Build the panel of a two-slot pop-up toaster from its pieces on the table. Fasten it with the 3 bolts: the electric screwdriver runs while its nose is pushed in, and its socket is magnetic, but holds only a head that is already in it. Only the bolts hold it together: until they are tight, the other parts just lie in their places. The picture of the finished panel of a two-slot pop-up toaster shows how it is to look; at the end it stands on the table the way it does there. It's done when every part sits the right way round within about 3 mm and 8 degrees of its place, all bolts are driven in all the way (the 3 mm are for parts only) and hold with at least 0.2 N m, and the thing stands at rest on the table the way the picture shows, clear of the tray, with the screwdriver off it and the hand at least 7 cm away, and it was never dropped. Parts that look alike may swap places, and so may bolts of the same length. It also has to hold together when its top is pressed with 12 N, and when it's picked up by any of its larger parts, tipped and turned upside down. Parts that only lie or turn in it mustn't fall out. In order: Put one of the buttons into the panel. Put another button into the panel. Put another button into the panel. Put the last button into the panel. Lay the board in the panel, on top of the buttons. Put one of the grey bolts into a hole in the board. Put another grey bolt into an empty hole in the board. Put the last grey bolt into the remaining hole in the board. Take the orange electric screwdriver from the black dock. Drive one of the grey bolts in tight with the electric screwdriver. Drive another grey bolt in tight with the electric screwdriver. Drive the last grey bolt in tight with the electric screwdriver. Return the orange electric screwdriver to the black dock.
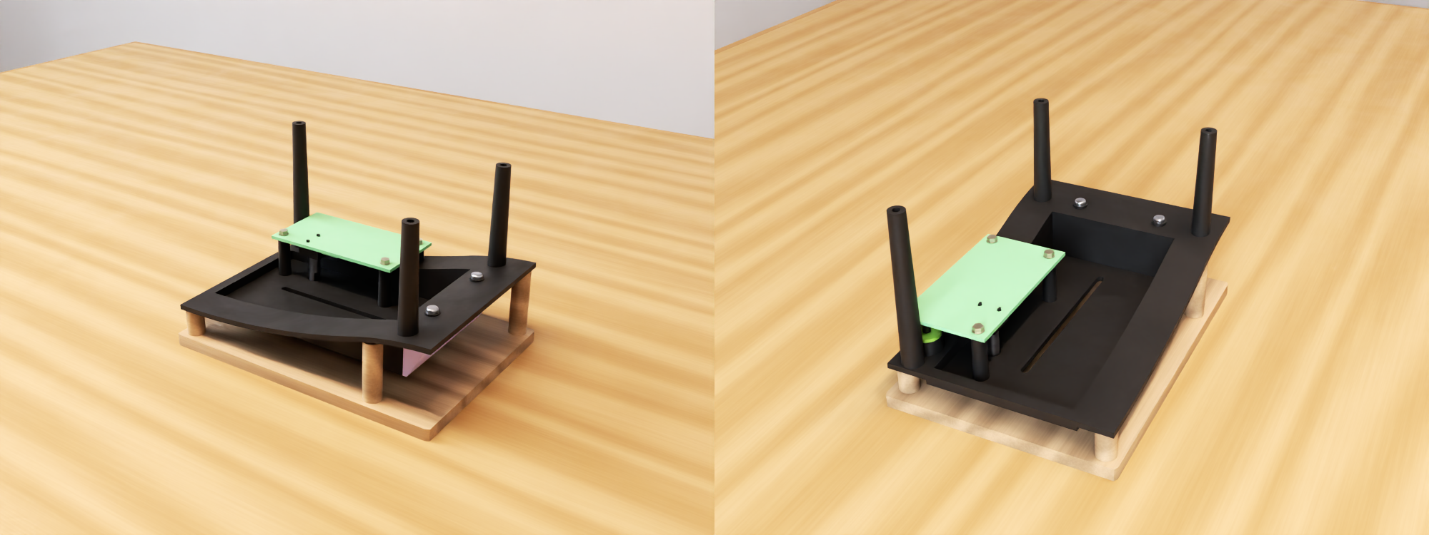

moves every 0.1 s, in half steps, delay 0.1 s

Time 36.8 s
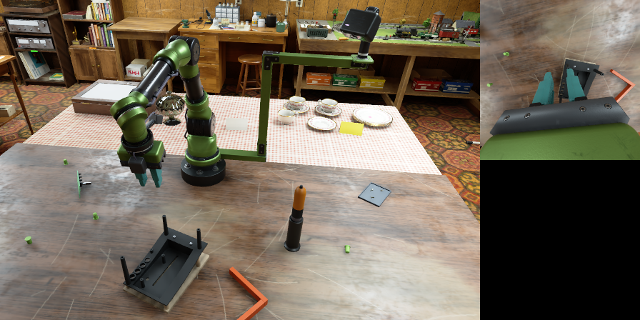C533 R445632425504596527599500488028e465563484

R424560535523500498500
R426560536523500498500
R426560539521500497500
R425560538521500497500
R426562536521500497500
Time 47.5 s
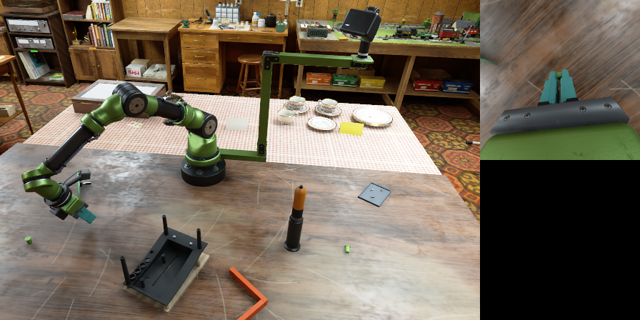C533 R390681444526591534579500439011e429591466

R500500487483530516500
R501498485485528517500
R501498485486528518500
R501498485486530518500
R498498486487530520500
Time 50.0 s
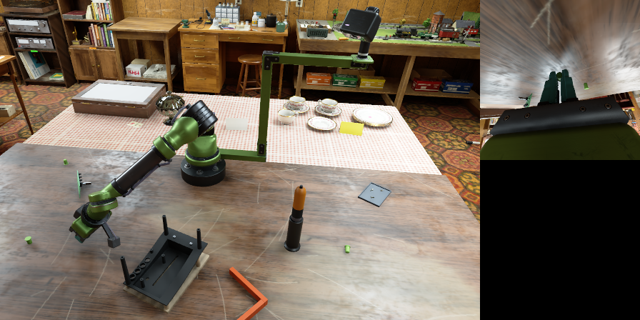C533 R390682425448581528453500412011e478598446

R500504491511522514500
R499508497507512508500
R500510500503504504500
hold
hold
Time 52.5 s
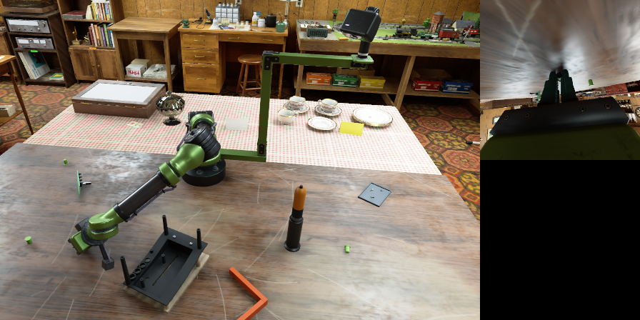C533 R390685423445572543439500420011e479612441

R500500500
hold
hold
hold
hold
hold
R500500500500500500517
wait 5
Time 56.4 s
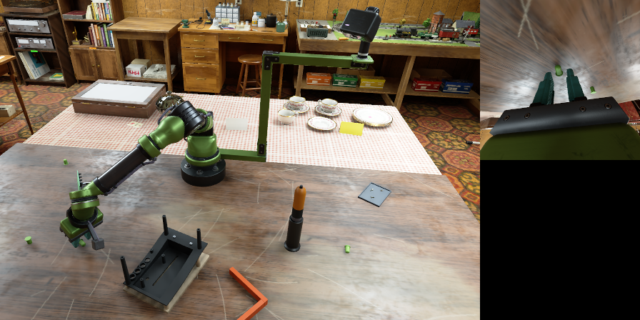C533 R390682423467591526439501421028e468596447

R500496500478500469500
R500496500475502469500
R500496500475502469500
R500496500477500470500
R500496500477500470500
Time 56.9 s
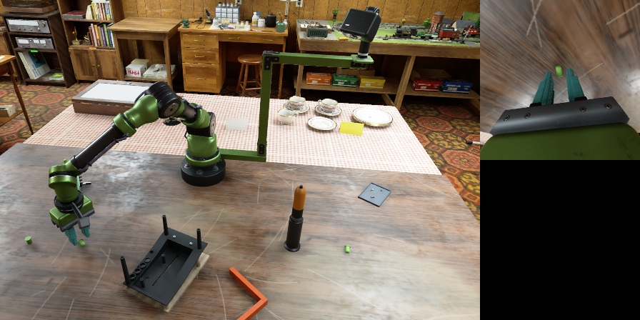C533 R390681423495600505439501421028e453587455

R499496502477502470500
R499498502477502470500
R500498500477500470500
R500496500477500470500
R500496500475500469500
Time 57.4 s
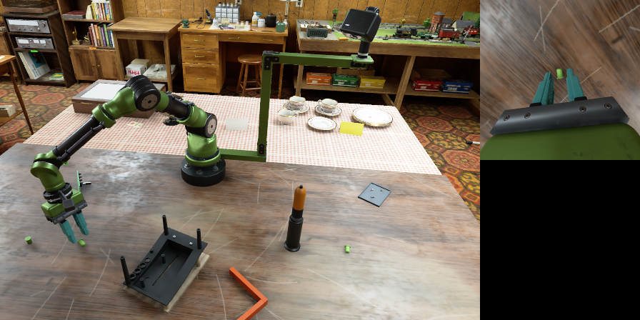C533 R389680423522596484439501421028e438586463

R500498500475500469500
R500498500477502470500
R499498502477502470500
R499498502476500472500
R500496500476500472500
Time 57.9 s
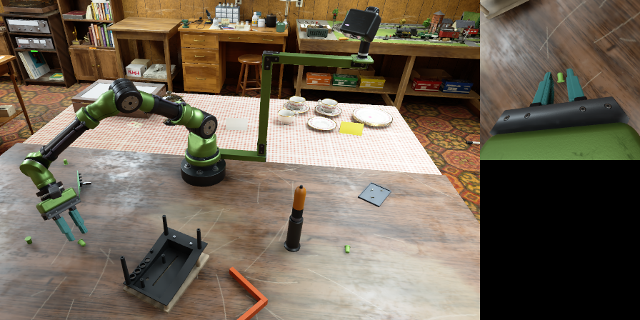C533 R389679424547581464438501421028e424591470

R500496500477500470500
R499498502477502470500
R499498502477502470500
R500496500477500470500
R500498500478500473500
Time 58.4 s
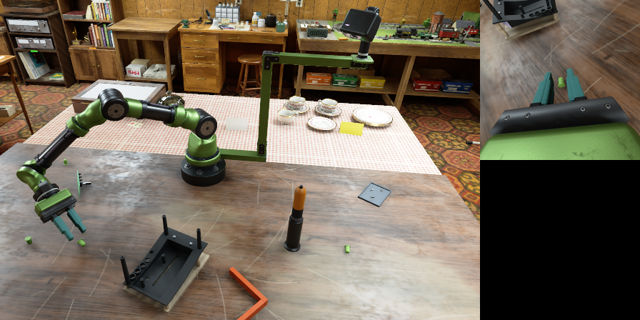C533 R389678424565556449438501421028e412600477

R499502502480500477500
R498510499488500485500
R499514497
R501510498
hold
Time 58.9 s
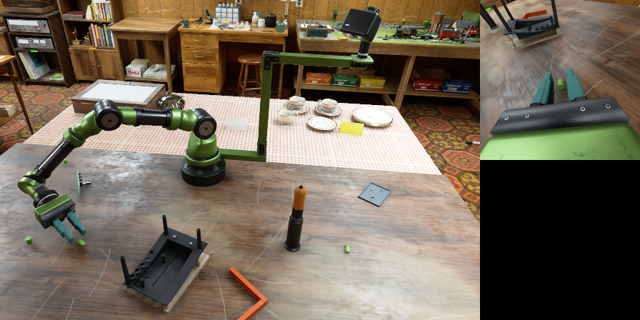C533 R389679423573539443438501421028e405611481

R500502500
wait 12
R502502501
R501506503
R501508503501500503500
R500510504
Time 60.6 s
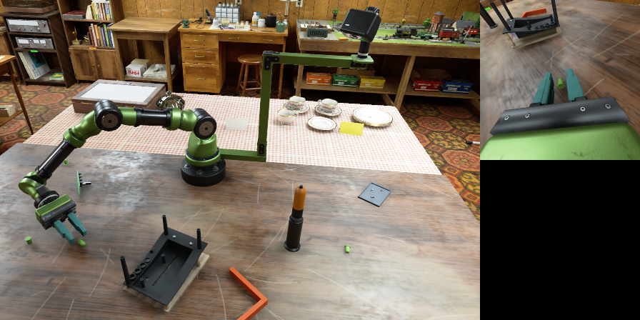C533 R389680424572540443438501421028e405611481

R501508503
R501510503
R502510501
R500510500
R500510500
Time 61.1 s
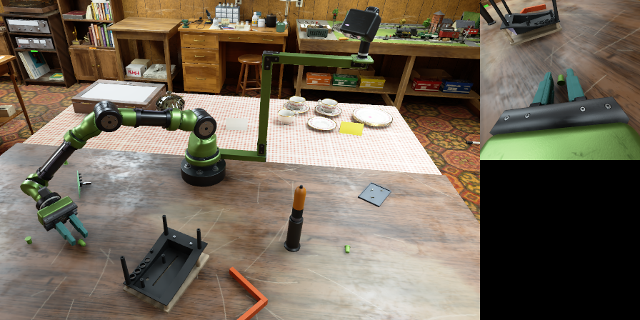C533 R389683424572541444438500421028e405612480

hold
hold
R500500500500500500497
R500500500500500500496
R500500500500500500508
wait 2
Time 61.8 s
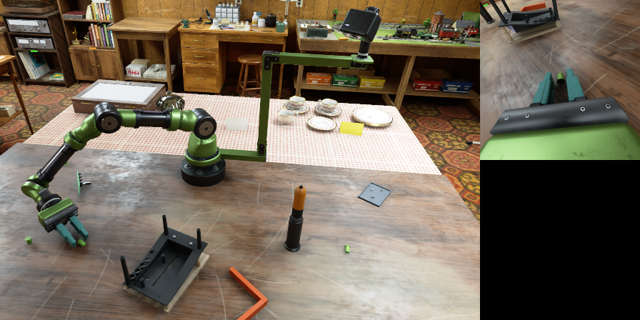C533 R389684424572541444438500421028e405613480

R500500500500500500497
hold
hold
R500500500500500500496
R500500500500500500508
hold
hold
R500500500500500500497
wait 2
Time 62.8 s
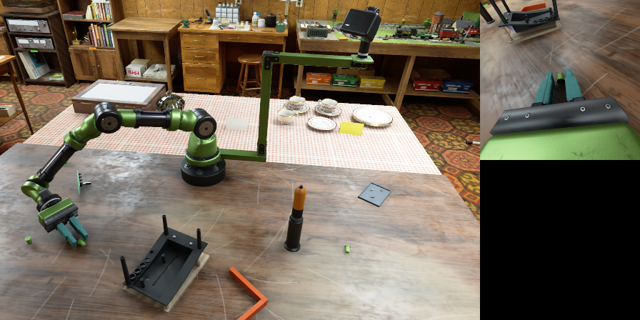C533 R389684424572541444438500421024e405613480

hold
R500500500500500500497
hold
R500500500500500500497
hold
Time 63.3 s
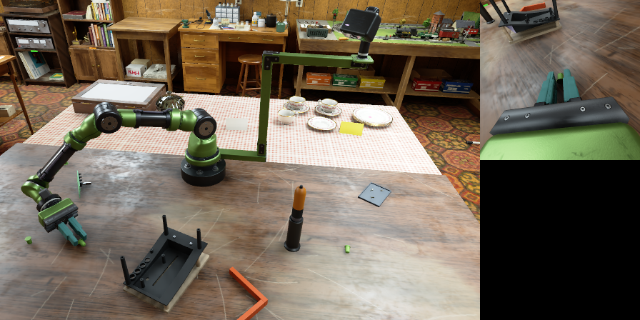C533 R389684424572541444438500421018e405613480

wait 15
R500498500
R500490500
R501482498502496501500
R506482496504486504500
R511484492506476510500
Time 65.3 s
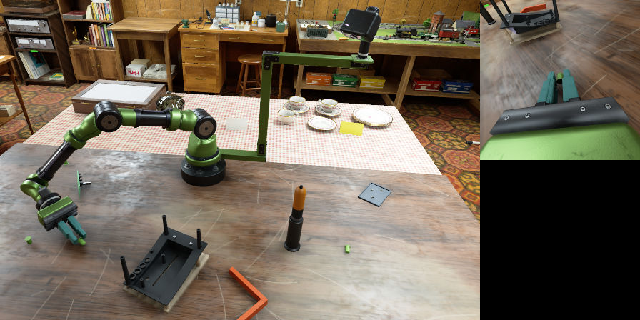C533 R389682424572541445439500421016e405612480

R514488489507468513500
R518492487507464513500
R520494488507464513500
R520494488506466514500
R518492487503466515500
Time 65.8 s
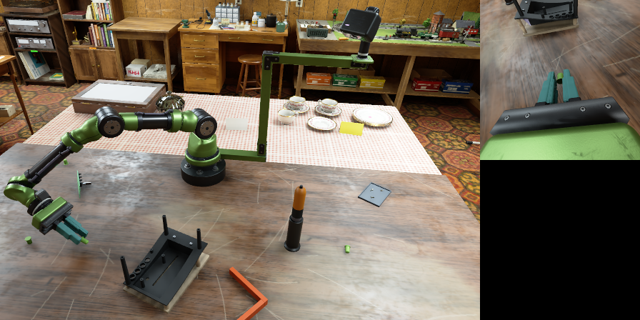C533 R393679422580552469464500407016e408614474

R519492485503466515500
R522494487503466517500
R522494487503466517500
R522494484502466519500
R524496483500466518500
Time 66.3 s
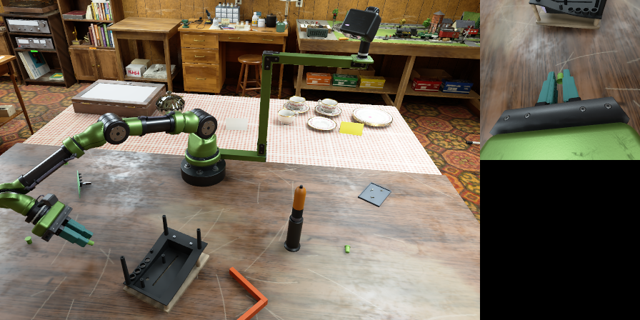C533 R399677418576565496495500400016e413615467

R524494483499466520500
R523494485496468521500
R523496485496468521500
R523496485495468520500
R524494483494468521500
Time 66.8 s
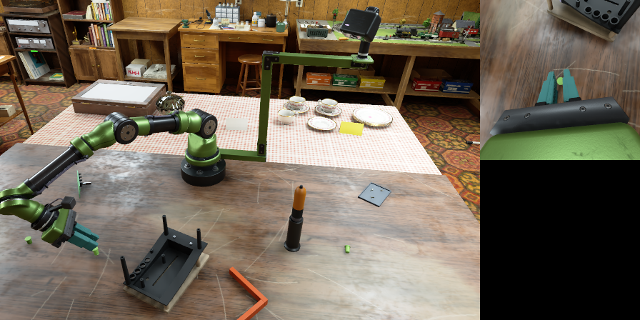C533 R405676414561578516525500403016e422610460

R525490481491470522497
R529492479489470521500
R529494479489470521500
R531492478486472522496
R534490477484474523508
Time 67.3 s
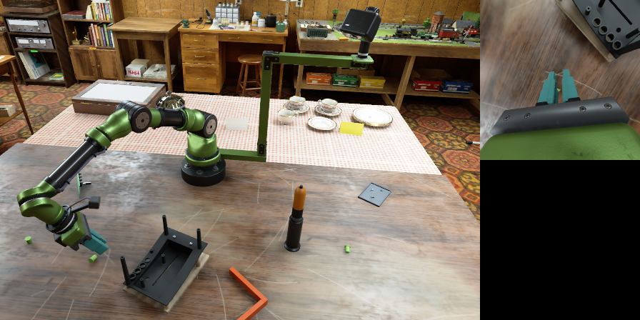C533 R413675409538589523552500415014e433599457

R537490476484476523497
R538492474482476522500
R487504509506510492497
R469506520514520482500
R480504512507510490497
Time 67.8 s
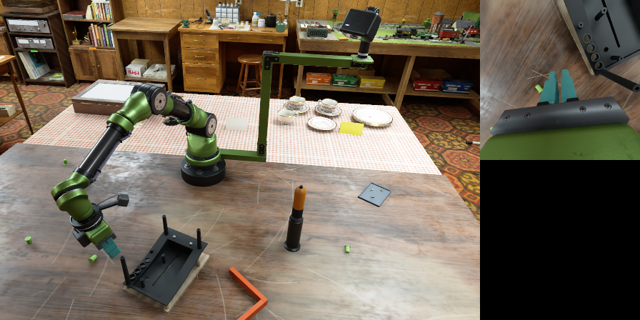C533 R419673405523596519564500423006e441590458

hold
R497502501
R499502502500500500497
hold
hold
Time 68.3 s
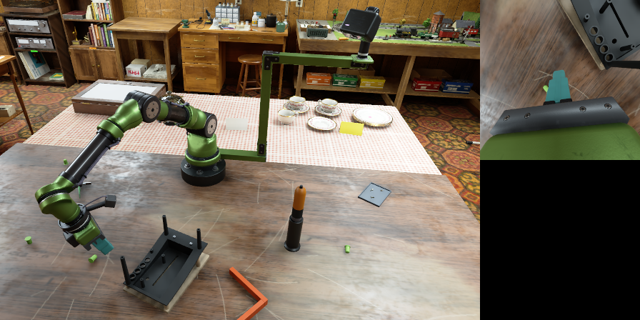C533 R416674407527594521561500421000e439593457

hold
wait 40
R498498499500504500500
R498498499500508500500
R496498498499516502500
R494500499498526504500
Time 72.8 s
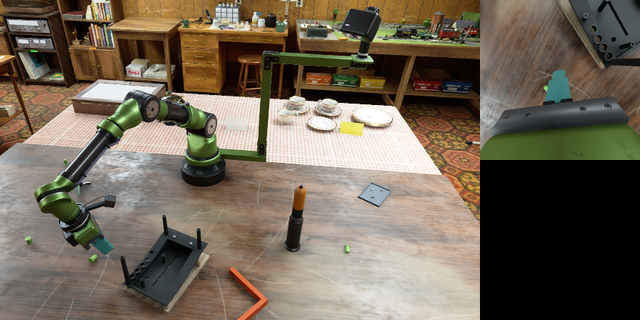C533 R416673406528594520557500418000e438592458

R491502500498534504500
R491502500497536505500
R492502498497536505500
R492502498497538505500
R494502499498538504500
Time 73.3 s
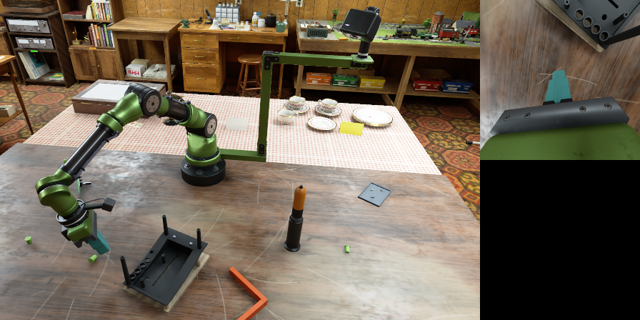C533 R414674406529595509529500404000e439589460

R494504499500538504500
R492504498499538506500
R492502498499538506500
R491502500500538504500
R494502499500538504500
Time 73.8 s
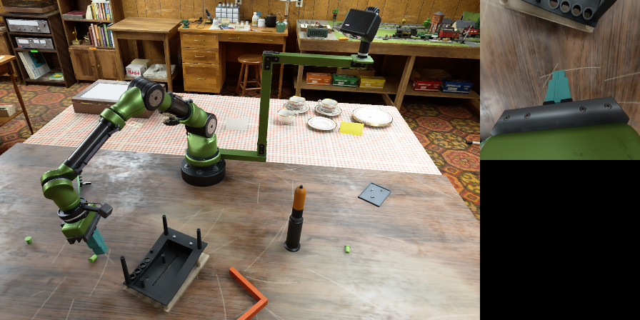C533 R412675406525597498494500400000e441585462

R493504501502538505500
R491504500502538505500
R492504498502538505500
R494502499502538505528
R495502502503536504500
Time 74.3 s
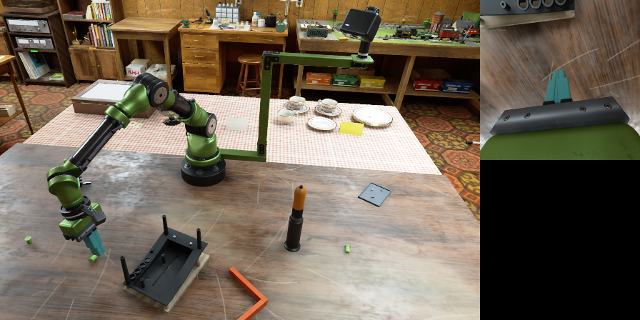C533 R410676406519598492459500409000e444583462

R493504501503536504500
R491504500503538504500
R492502498503538504500
R491502500504538504500
R492502498504538504500
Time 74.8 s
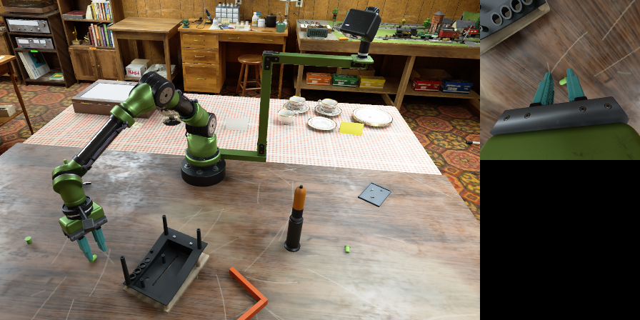C533 R408676406512599489430501429028e448582461

R492504498504538504500
R491504500504538502500
R491504500504538502500
R491504500505538503500
R492504498505536503500
